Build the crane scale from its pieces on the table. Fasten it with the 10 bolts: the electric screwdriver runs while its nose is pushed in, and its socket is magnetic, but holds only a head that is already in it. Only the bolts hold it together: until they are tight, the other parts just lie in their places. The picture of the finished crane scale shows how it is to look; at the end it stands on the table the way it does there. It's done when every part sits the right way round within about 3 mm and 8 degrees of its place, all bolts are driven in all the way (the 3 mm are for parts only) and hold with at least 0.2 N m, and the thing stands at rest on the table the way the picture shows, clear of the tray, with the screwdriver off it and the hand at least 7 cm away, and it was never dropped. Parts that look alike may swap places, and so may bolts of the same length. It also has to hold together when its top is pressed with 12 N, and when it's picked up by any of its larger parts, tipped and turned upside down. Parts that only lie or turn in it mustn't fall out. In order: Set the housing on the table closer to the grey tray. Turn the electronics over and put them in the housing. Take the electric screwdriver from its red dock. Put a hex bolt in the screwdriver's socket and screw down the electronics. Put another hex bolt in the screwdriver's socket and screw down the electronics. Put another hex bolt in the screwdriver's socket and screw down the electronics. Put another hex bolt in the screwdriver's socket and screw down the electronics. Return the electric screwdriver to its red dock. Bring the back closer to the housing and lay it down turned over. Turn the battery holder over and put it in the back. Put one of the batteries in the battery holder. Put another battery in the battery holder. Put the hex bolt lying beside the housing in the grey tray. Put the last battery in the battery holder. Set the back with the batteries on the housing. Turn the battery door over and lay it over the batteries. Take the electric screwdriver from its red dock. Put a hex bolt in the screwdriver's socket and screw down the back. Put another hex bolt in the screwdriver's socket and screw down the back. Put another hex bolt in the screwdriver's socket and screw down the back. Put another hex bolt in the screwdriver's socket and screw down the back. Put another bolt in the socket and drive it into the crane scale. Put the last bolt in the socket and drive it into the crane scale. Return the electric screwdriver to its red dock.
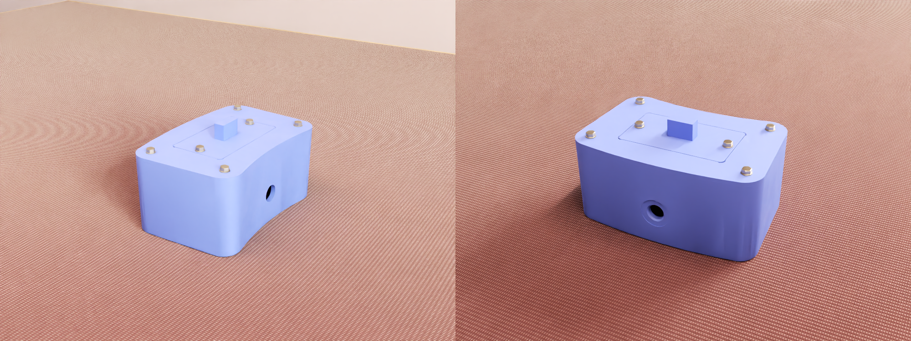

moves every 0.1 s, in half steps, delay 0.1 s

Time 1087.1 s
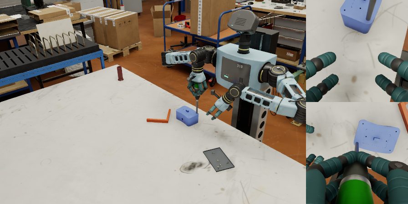C531 R548685578498600498425500566000t520494626i519505626m481512630r481484630e512656640 L566708557457585529555499583054t519535618i519465618m481465618r481535618e655671499

hold
hold
L502500502498500500500
hold
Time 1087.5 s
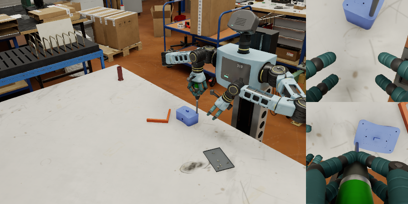C531 R548685578498600498425500566000t520495626i519505626m481512630r481484630e512656640 L567707556459587527554500584054t519535618i519465618m481465618r481535618e653670499

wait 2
R502500502
R502506502
R502512502
R502518500
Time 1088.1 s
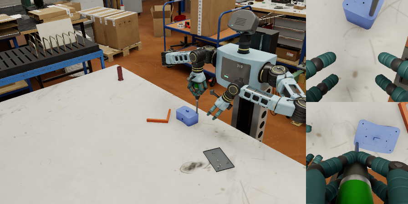C531 R548685578498600498425500566000t520495626i519505626m481512630r481484630e512656640 L567708556459587526554500584054t519535618i519465618m481465618r481535618e653670499

R500518500
R500518500
R500520500
R500522500
